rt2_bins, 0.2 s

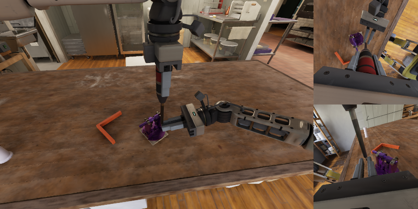R 411 -77 120, 1 98 -22, 100 -1 0, 12. L 413 -66 281, 0 -1 -100, -100 -8 0, 37. Base. Camera 124 -11 469, 75 -10 -65, -13 -99 0

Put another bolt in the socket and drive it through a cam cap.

0 128 123 129 128 128 128 216 128 128 129 128 128 128 255 128 128 128
